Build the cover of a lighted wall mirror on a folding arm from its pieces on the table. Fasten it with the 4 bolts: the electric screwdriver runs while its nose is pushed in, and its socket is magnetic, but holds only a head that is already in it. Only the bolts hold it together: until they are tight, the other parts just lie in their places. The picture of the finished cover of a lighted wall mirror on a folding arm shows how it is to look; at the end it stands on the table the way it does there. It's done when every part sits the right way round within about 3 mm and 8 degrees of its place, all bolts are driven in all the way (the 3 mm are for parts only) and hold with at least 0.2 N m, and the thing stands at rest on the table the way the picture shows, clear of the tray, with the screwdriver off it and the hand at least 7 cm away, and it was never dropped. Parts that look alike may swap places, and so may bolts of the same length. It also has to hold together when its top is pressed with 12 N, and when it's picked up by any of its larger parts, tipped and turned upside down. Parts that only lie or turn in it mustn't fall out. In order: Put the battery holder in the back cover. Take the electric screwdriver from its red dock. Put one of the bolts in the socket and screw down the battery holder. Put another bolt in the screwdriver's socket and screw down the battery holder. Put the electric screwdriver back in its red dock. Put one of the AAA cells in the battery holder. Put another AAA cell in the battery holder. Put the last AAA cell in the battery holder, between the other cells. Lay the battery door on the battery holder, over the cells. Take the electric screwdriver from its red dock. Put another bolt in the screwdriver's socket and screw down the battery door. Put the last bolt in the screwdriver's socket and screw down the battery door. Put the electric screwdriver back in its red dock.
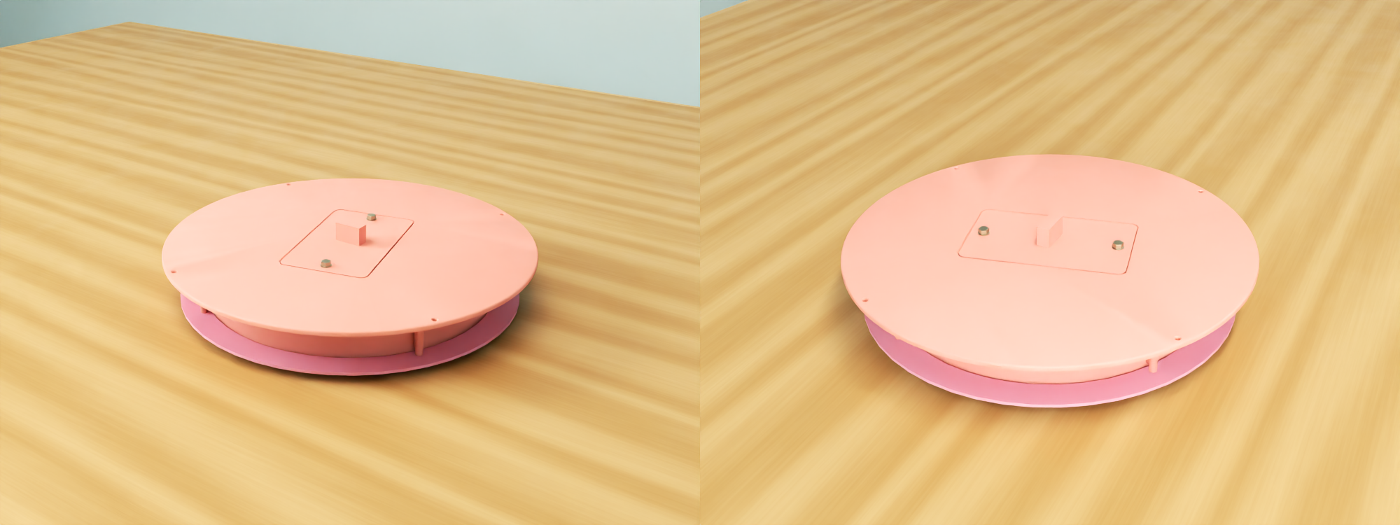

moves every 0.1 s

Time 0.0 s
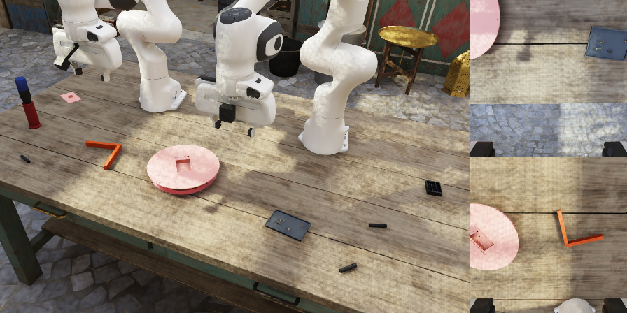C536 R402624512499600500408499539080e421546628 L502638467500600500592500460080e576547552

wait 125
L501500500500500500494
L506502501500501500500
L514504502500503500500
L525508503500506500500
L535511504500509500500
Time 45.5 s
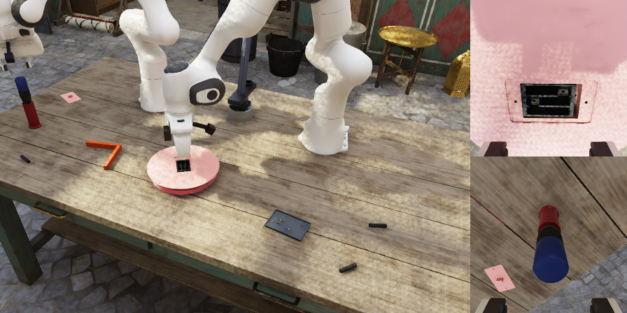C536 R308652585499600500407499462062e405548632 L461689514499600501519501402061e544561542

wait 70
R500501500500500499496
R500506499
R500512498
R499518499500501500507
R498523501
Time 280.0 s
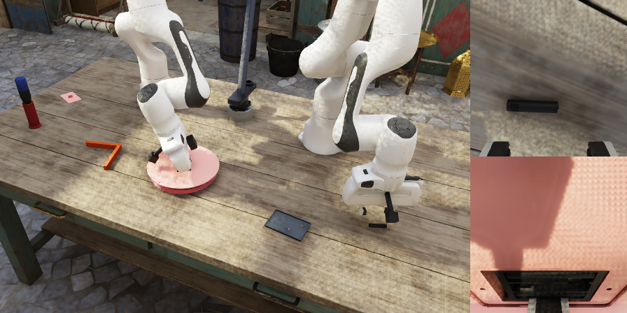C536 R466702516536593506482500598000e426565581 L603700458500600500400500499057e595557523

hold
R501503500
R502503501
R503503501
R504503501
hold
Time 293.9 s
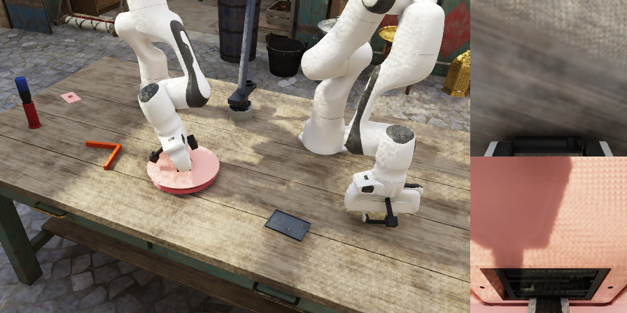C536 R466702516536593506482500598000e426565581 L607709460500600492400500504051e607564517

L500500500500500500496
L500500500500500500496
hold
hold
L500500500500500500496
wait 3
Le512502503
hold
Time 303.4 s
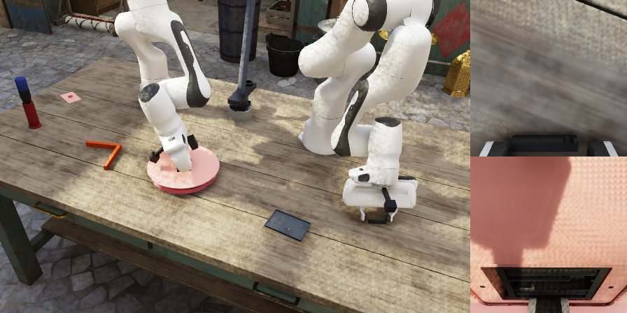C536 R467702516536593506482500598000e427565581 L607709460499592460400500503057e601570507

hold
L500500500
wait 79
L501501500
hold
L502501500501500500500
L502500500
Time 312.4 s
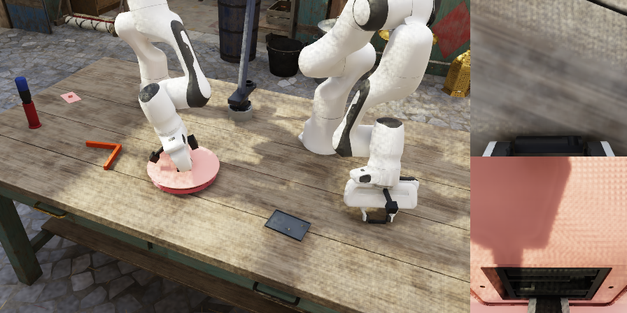C536 R467702516536593506482500598000e427565581 L607709460499593462400500504049e601569507

hold
L500500500500500500496
hold
L500500500500500500496
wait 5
Le478505490
hold
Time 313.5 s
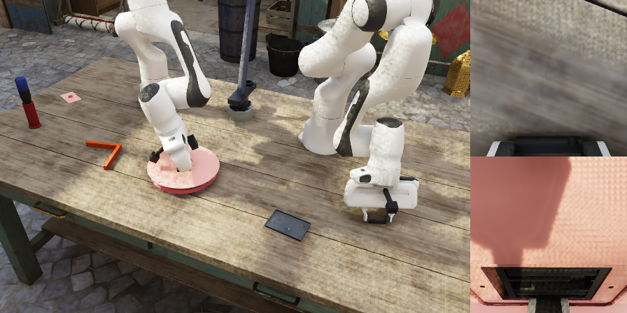C536 R467702516536593506482500598000e426566581 L607709460499592462400500503048e598570506

hold
L500501500
R502503501
hold
L500500500
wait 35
L500498500
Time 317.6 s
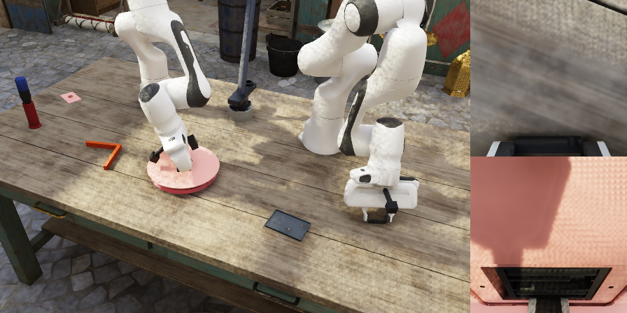C536 R467702516536593506482500598000e427565581 L608709460499593462400500503048e595571505

R501501501 L500493501
R501497501 L496487502500501500500
R501491501 L487480503501503499500
R496484502500500500522 L474478503502506498500
R486480508 L459482502503509496500
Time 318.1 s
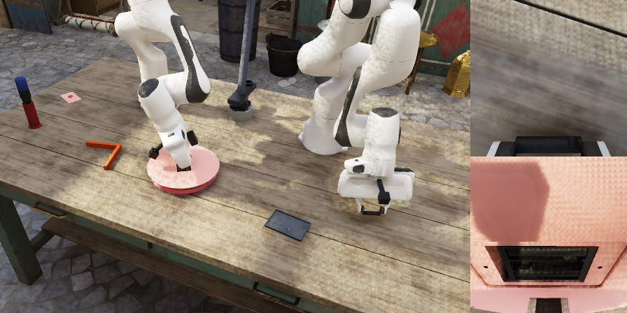C536 R465697517536593506481500598000e426563584 L600701461498593463400502510048e592563513

R473482515499499501500 L450488503504511496500
R462490521499498502500 L447492504504512495500
R455497524499498503500 L448494506504512495500
R450499524500498503500 L448497508504512496500
R449498522499498503500 L448498510504512496500
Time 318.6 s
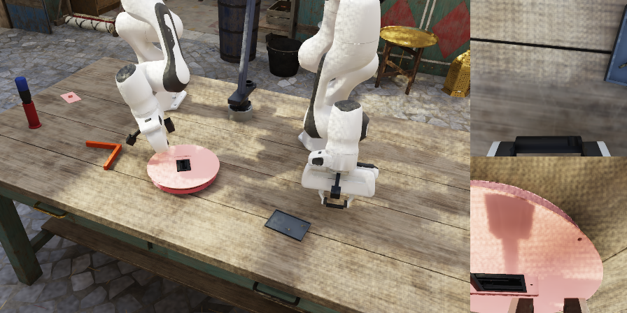C536 R443693528532595505478502598022e422555595 L573698464498596470405508531048e576557523

R448498520499498503500 L448497512504512496500
R448498518500498503500 L448495514504512496500
R446499515500498503500 L449494517504512497500
R446499512500497503500 L450495519504513497500
R446498510499497504500 L452495519504513497500
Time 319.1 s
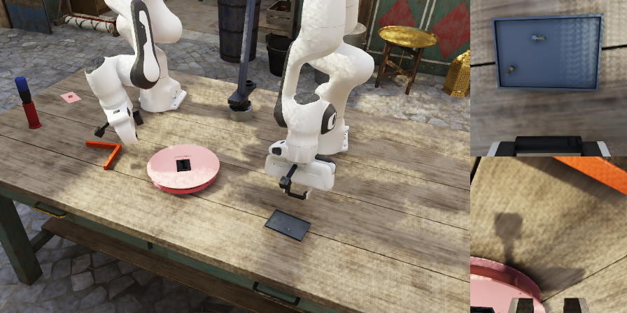C536 R416692536527596505473502596022e416552603 L546695473499597478416511553048e565554534

R446498510499498504500 L454496519504512497500
R445499513499498503500 L456498521504512497500e489498515
R446500515500498503500 L458499524504513498500
R447499517499498503500 L457496527504513498500
R450499520499498503500 L457493528504512498500
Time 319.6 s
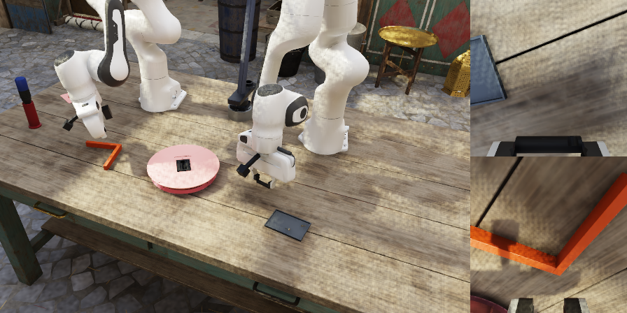C536 R387691543522597504469503595022e410551606 L522694485499599485431511571048e560553541

R452499525499498504500 L458493529504513498500
R455500528500498504500 L459494528504513499500
R456500531499498503500 L459497527504512499500e490501510
R458499533499498503500 L457498526504512499500
R459498536499498504500 L455498525504513499500
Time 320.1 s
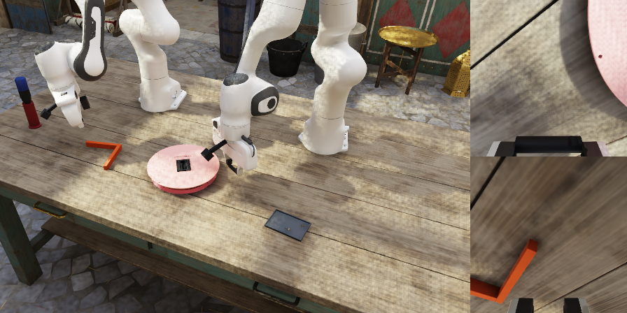C536 R366691557518598503465503594022e404551611 L502692498500600491447507585048e556553547

R460497537500498504500 L453496523504513500500
R461497539500498503500 L453495523504513500500
R462497539500498503500 L452495522504512500500
R464498541500498503500 L451496520504512500500
R465500543499498503500 L452497518504512500500e479511503
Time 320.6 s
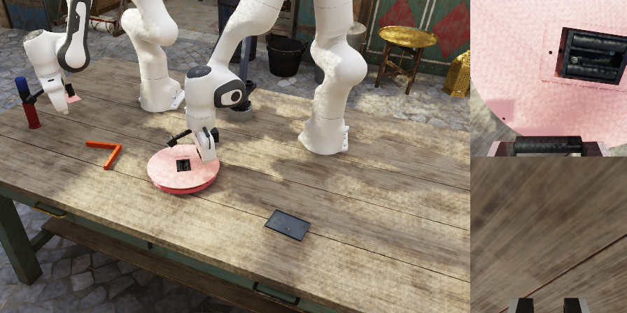C536 R343689580512599503460502592022e401550618 L474690510500600500471500596048e548557548

R467501545499499503500 L456498517504511500500
R469501546500499503500 L465501514503509500500
R472498547500498504500 L478505508501506501500
R475498548500498504500 L489506503500503501500
R480499549500498503500 L496503501
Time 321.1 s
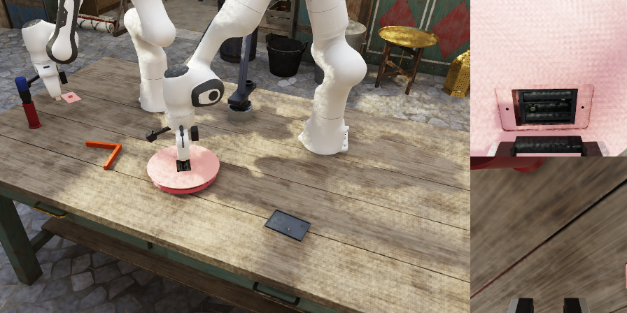C536 R329689602507600501457502590022e397550623 L461691515500600503482497598048e540562548

R484501551500498503500
R488500551500498503500
R492500551500498503500
R495500553500498503500
R497502552500498503500
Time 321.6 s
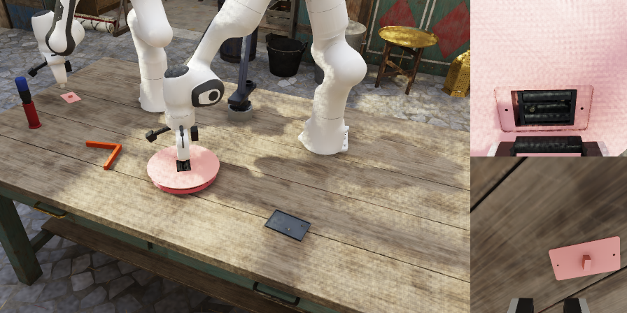C536 R323689633502600500452501588022e395550629 L461691515499600503482497598048e539562548

R498507543500499503500
R498513530
R499516515501500501500
R499513505
R499507501
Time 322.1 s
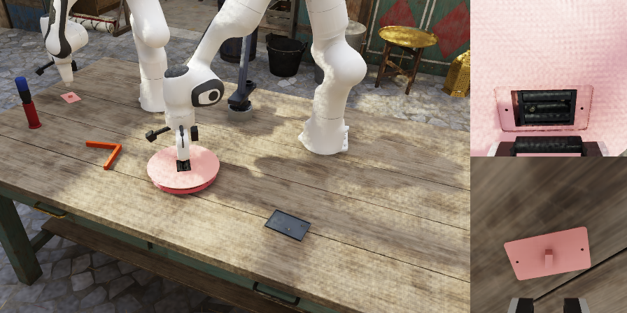C536 R322695644500600500451499587022e388553628 L461691515499600503482497598048e539562548

R500503500500500500500
R500501499
hold
hold
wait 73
L500504500501500500500
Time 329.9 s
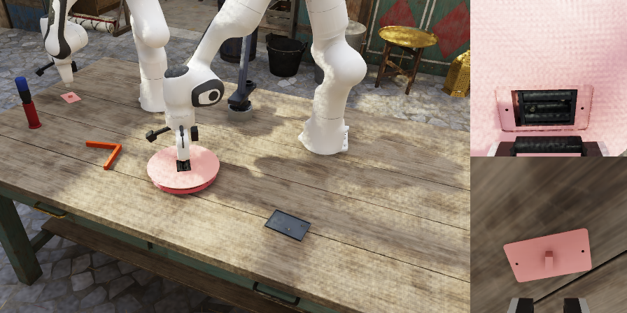C536 R322695644500600500451500587022e387553628 L461691515499600503482497598048e539562548

L500508500502500500500
L500514500504500501500
L500518501505500502500
L501518501504499501500
L500511501
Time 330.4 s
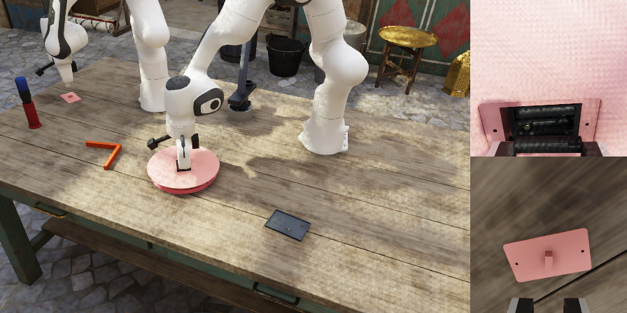C536 R322695644500600500451499587022e387553628 L461698516498600509482491598048e536565544

L499506501
L500505500
L500504499
L500502498
L500501498
